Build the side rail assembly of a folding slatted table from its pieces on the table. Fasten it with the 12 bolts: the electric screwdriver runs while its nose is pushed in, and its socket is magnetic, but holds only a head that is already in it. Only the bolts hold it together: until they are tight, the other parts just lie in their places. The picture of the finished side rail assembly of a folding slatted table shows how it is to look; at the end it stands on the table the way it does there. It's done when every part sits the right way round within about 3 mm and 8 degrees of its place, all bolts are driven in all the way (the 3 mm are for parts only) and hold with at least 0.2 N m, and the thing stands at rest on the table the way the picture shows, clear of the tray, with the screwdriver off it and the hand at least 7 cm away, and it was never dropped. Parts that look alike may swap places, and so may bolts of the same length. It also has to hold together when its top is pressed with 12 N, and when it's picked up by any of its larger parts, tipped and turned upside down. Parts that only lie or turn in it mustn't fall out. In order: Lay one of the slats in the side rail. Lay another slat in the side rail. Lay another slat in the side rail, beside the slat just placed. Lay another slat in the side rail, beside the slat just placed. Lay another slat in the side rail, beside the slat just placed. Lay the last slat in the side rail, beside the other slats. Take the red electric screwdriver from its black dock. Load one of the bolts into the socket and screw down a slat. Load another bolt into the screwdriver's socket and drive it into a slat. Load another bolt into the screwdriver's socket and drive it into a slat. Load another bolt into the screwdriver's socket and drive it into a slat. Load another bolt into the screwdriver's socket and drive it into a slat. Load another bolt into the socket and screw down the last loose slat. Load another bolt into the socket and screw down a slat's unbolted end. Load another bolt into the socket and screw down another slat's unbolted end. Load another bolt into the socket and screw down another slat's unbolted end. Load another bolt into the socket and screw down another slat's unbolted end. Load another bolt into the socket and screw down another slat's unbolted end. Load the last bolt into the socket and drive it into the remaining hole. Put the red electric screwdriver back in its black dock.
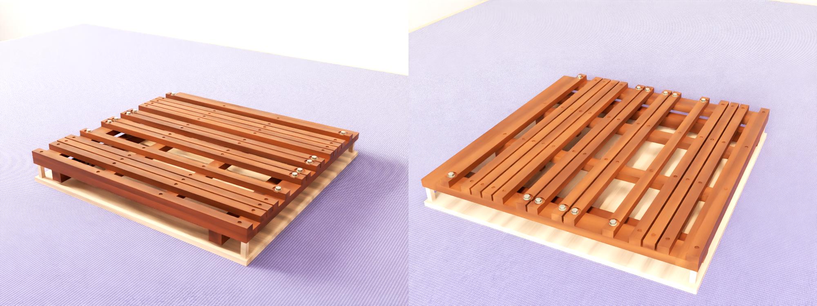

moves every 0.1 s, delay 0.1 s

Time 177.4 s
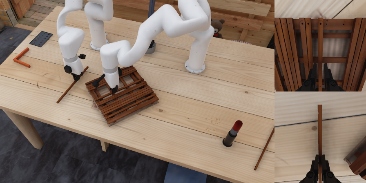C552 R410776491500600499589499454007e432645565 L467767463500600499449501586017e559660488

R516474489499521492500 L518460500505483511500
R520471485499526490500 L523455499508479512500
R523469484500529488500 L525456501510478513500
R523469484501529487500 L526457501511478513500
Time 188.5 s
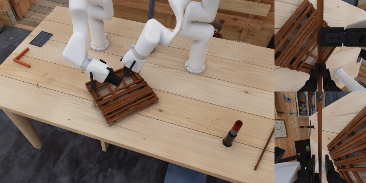C552 R475737448584546471457589515024e432648552 L485735465457589515416455530010e584645524

R496498501
R490495503
R480491506500500501500
R474489511500499502500
R470488514499498505500 L500501500499502500500
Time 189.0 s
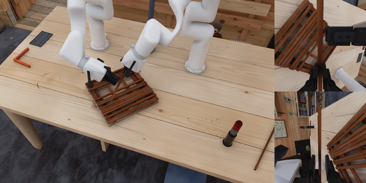C552 R471735449584546471456589515024e432648554 L485735465457589515416455530010e584645524

R469491517498497509500 L499501500497506500500
R465490521498496513500 L497503500494512501500
R458490525498494517500 L495504500491518501500
R457490528498493518500 L495506501488523501500
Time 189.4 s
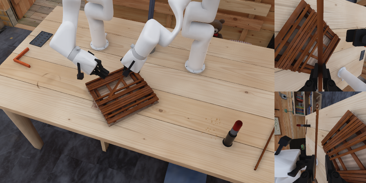C552 R457730456578556472445583511024e433645564 L485736464458590515420456540010e583645523

R457491528499493519500 L494507501487527501500
R457490528499492519500 L494508500486529501500
R457489528500491519500 L494508500486530500500
R456490528500491519500e504501520 L493507501487530500500
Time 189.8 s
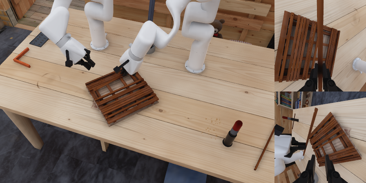C552 R438726468563574477424565502024e436645576 L483739464462592513443466574010e582645518

R456489528501490519500 L493509501488530500500
R456490527501490519500 L494509500488529501500
R455491526502490518500 L493508501488530501500
R454491527503489518500 L494509500489530500500
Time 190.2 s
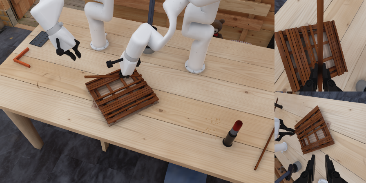C552 R419722480543589484410542491024e439645584 L480743465468594512483482597010e580646513

R455492528503489518500 L495509499489530500500
R455490528503489518500 L494509499489530500500
R456490528504489517500 L493509501490530499500
R460489525505490516500 L494510501491531499500
